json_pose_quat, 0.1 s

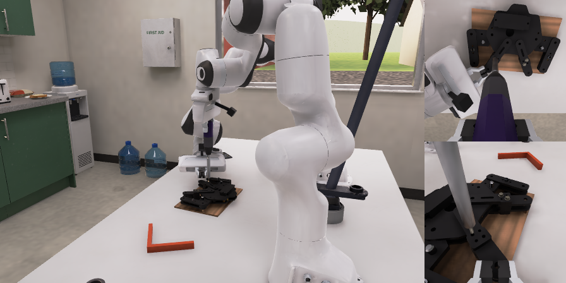R 492 -100 55, -32 87 -37, 94 34 0, 5. L 449 -62 265, 1 0 -100, 0 100 0, 34. Camera 18 1080 545, 33 -91 -26, -94 -34 -1
{"right": {"position": [0.492, -0.100, 0.055], "rotation": [0.458, -0.475, -0.679, -0.322], "gripper": 0.005}, "left": {"position": [0.449, -0.062, 0.265], "rotation": [0.003, -0.001, 1.000, -0.001], "gripper": 0.034}}

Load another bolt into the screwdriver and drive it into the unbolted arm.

{"right": {"position": [0.492, -0.100, 0.054], "rotation": [0.457, -0.476, -0.679, -0.322], "gripper": 0.007}, "left": {"gripper": 0.024}}
